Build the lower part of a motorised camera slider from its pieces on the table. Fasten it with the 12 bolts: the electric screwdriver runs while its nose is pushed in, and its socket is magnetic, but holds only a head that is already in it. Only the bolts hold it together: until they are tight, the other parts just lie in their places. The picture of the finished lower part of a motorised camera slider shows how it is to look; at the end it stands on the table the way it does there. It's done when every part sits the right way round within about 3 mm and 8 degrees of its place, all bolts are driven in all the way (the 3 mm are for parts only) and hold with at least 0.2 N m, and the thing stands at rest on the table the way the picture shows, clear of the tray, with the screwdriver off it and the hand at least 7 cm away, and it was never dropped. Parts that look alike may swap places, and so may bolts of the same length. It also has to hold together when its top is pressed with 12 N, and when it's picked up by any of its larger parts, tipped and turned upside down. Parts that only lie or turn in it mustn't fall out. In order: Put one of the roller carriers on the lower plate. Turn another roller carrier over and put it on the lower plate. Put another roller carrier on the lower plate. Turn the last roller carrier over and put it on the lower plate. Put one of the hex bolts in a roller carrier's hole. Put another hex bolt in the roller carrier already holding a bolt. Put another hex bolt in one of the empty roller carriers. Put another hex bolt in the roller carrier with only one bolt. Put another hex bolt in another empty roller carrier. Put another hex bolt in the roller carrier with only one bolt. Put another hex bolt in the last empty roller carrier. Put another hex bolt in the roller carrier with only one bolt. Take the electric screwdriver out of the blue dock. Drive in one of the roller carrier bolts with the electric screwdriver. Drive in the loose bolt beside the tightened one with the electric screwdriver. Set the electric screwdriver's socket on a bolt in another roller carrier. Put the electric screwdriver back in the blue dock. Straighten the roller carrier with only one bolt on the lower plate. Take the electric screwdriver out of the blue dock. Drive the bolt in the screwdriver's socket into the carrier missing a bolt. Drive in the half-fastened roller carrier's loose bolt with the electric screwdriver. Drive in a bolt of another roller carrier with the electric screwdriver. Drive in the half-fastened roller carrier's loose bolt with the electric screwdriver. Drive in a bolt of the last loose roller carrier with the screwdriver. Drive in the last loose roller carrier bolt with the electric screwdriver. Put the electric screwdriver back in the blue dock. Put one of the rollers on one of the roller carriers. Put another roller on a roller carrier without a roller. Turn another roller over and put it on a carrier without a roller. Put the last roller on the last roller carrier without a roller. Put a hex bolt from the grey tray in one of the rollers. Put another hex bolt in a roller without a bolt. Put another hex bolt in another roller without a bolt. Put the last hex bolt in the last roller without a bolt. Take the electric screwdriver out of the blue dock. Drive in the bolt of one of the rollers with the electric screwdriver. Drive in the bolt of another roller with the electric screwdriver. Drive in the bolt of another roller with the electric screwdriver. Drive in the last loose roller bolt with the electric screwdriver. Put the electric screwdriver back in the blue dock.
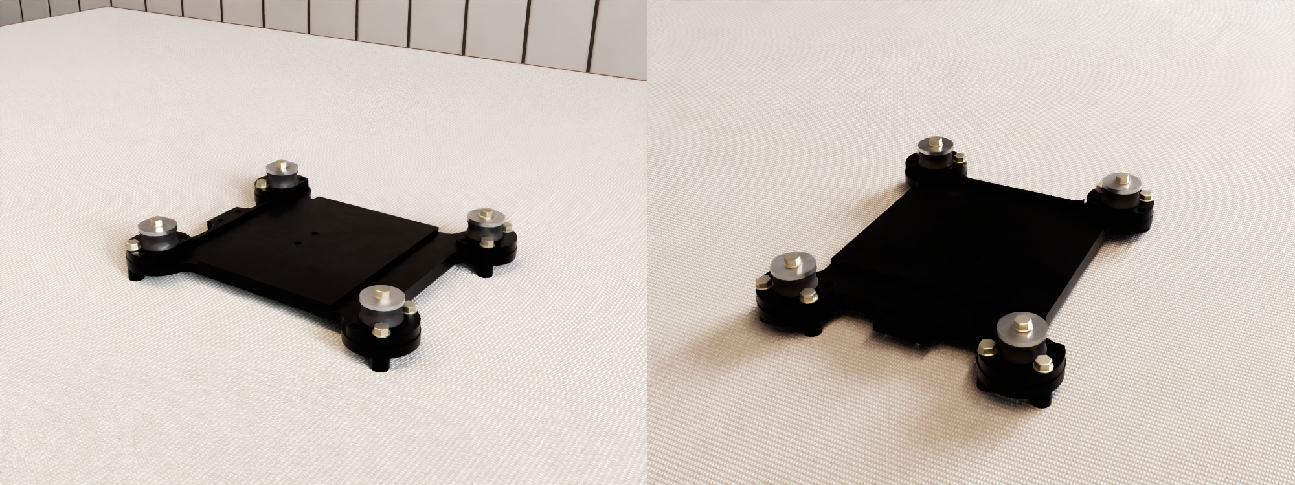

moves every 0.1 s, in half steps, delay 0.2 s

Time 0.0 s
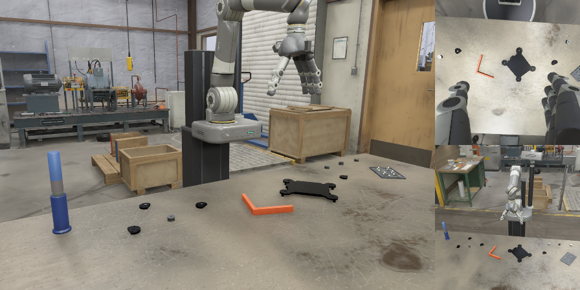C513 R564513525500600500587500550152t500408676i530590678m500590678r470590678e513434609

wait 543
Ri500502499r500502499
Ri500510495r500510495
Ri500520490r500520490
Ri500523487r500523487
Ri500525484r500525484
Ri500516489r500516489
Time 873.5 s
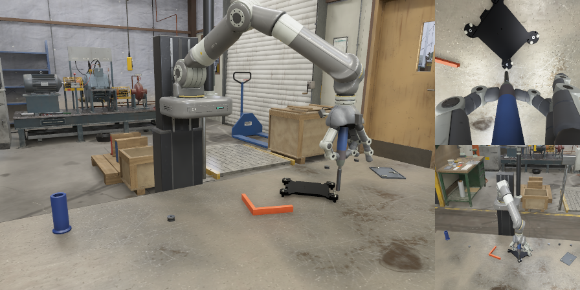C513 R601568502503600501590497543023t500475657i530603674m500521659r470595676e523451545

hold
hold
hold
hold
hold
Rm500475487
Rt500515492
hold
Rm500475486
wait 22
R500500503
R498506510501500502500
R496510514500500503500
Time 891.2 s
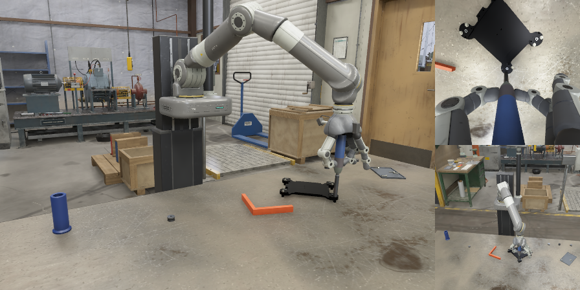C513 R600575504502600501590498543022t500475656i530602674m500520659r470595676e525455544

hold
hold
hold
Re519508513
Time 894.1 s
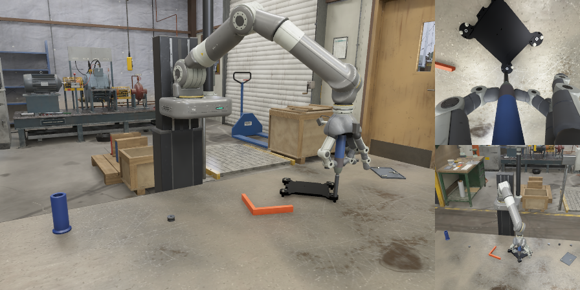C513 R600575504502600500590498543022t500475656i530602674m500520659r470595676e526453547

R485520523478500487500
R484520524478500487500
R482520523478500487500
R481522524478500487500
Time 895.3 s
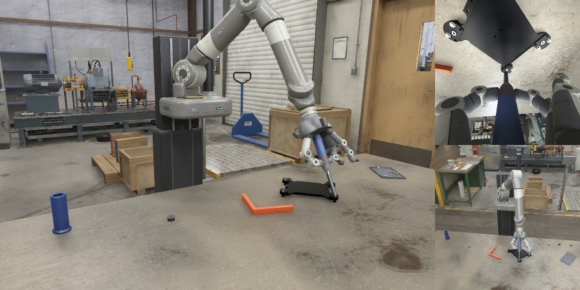C513 R593577515528588462589492545022t500474657i530602674m500520659r470595676e534434581

R500492500m500475486
hold
hold
hold
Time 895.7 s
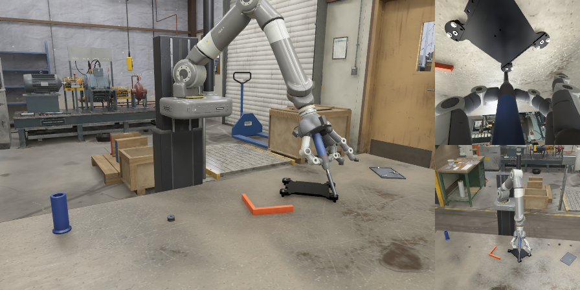C513 R593575515528588462589492545023t500474657i530602674m500520659r470595676e534433582

hold
hold
R500498500
hold
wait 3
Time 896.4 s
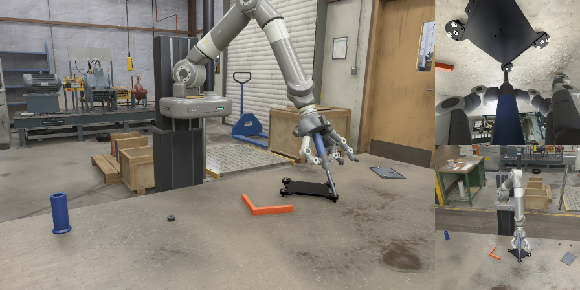C513 R593575515528588462589492545023t500474657i530602674m500520659r470595676e533433582

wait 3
R500498500
R502490496505500503500
R505480490509500508500
R509472482513502510500
R516468479522510513500i500506496
R520464478529520515500e478520437
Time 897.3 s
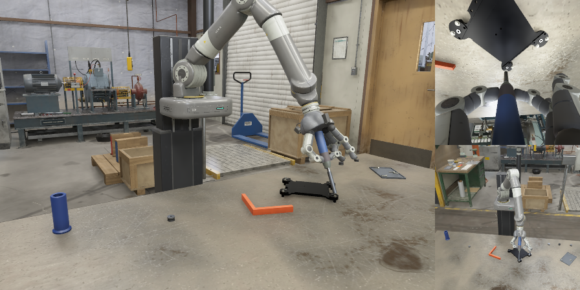C513 R594573514524591466589493545023t500474657i530602674m500520659r470595676e529432576

R523474483530532514500
R525488492527540511500
R522498492526546506500
R519498489525546505500
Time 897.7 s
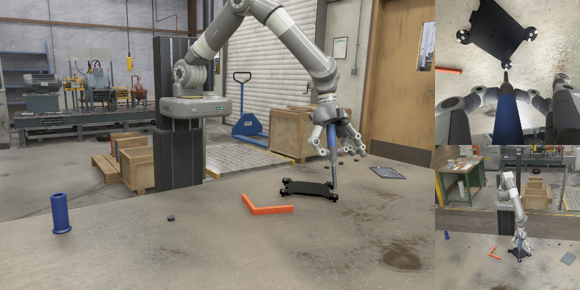C513 R598567510509598482596496526022t500474657i530603674m500520659r470595676e525436563

R514498491519536504500
R509498495513524502500
R503498497506512500500
hold
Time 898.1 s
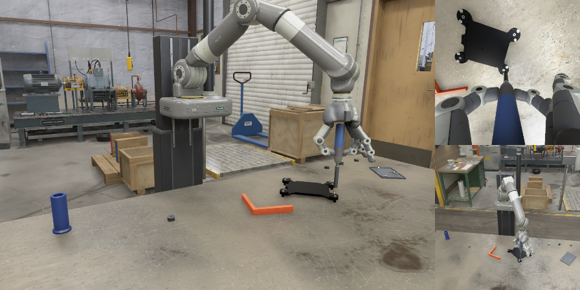C513 R602567509502600498600498493022t500474657i530603674m500520659r470595676e530446557

hold
hold
hold
hold
hold
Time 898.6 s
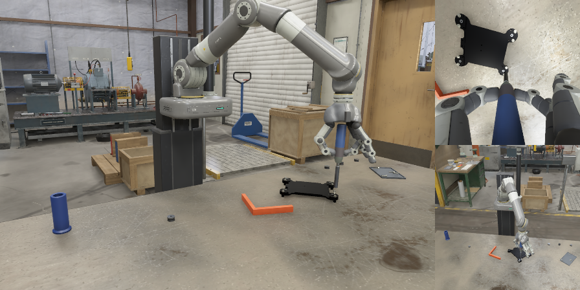C513 R602567508502600498600498492022t500474657i530603674m500520659r470595676e530446556

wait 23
R502500506497500500500
R506502519491500502500
R507506530488500505500
R510508533485500504500
R508508525487500503500
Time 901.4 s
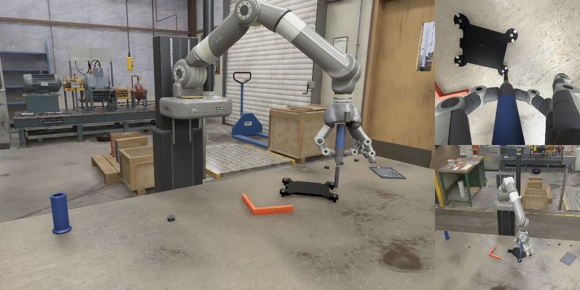C513 R602568510501600495600498492022t500474657i530603674m500520659r470595676e531445559

R503508513
R500508503498500501500
hold
hold
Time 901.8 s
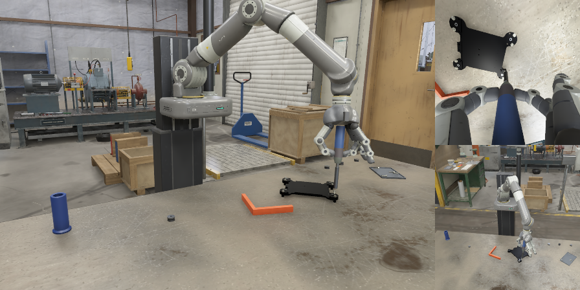C513 R604570515499599487600500492022t500474657i530603674m500520659r470595676e535445565

hold
hold
hold
hold
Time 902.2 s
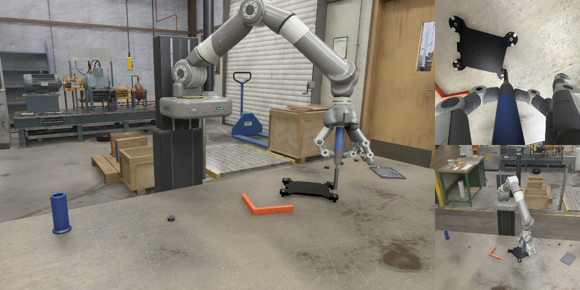C513 R604571515498599487600501492022t500474657i530603674m500520659r470595676e535445565

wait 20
R499500498
R499502498500498500500
hold
hold
hold
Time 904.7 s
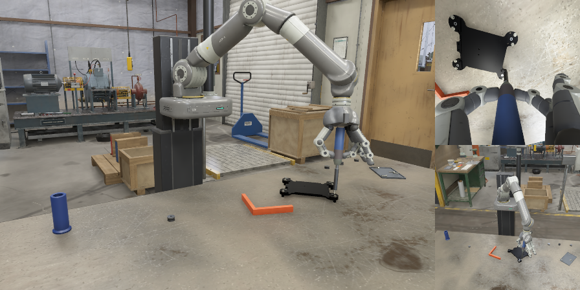C513 R604571515498599487600501493022t500474657i530603674m500520659r470595676e535445565

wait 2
R497502500
R499508498
R499512498
R499514498
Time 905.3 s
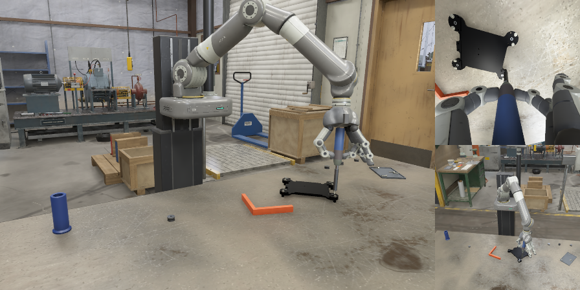C513 R604571515499599487600501493022t500474657i530603674m500520659r470595676e535445565

R499512498500500500500
hold
hold
R498512501
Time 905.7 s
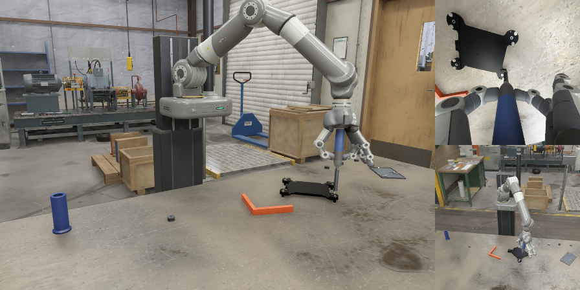C513 R604572514498599486600501493022t500474657i530603674m500520659r470595676e536446564

hold
hold
hold
hold
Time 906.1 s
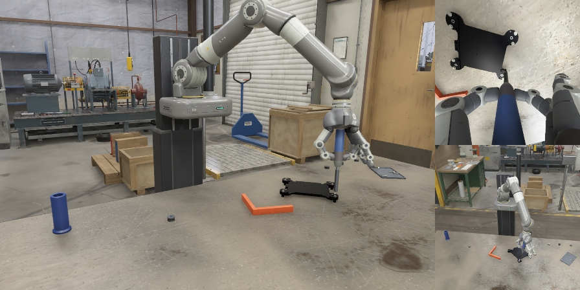C513 R604572514499599486600500493022t500474657i530603674m500520659r470595676e536446564

hold
hold
hold
R497510500
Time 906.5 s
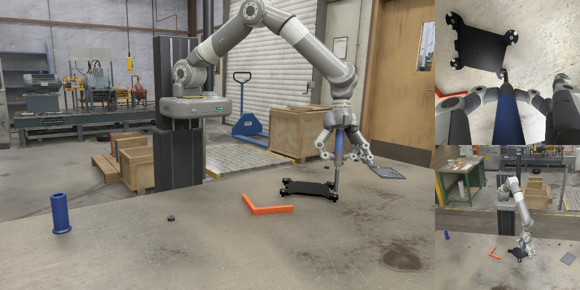C513 R604573514499599486600500493022t500474657i530603674m500520659r470595676e536446564

R497512500
hold
R499512498
hold
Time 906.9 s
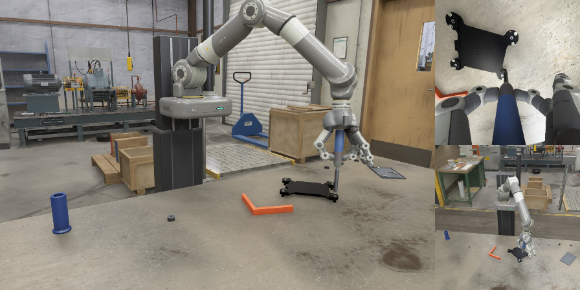C513 R604573514499599486600500493022t500474657i530603674m500520659r470595676e536446564

R500512500
R498512501
R497514503
R496514501
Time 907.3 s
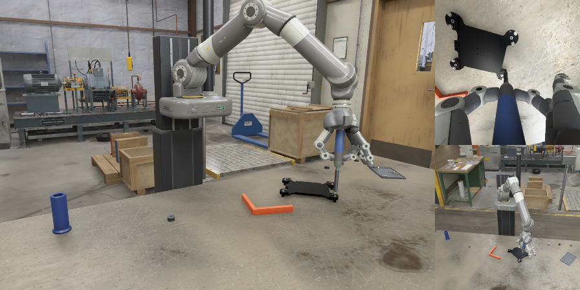C513 R604573514498599486600501493022t500474657i530603674m500520659r470595676e536446564

R494512500
hold
R496512498
hold
